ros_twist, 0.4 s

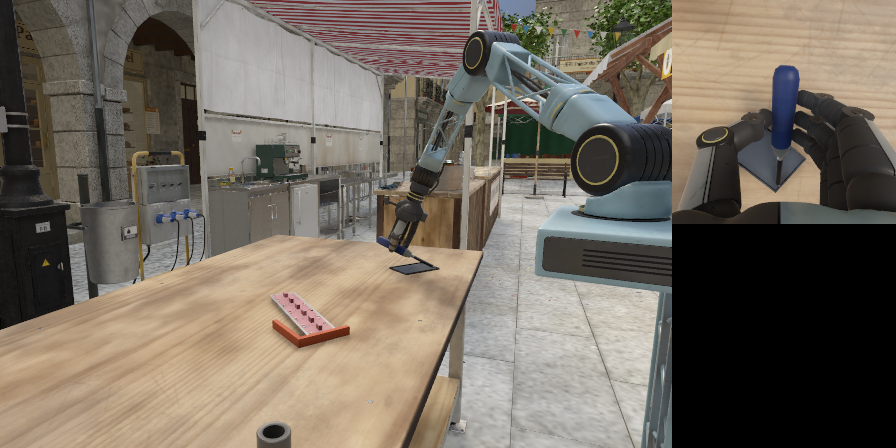R 727 -468 834, 36 6 -93, 15 -99 0, 25, tips 0 -26 175, 30 23 178, 0 22 178, -30 22 178. Base. Camera 82 1012 1177, 51 -84 -16, -86 -52 0

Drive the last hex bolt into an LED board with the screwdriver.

twist: {linear: {x: -0.009, y: -0.087, z: 0.000}, angular: {x: 0.00, y: 0.02, z: -0.63}}
gripper: {position: 0.010}
thumb: {thumb_x: 0.000, thumb_y: 0.000, thumb_z: 0.000}
index: {index_x: 0.000, index_y: 0.000, index_z: 0.000}
middle: {middle_x: 0.000, middle_y: 0.000, middle_z: 0.000}
ring: {ring_x: 0.000, ring_y: 0.000, ring_z: 0.000}
cmd_vel: {linear: {x: 0.000, y: 0.000}, angular: {z: 0.000}}
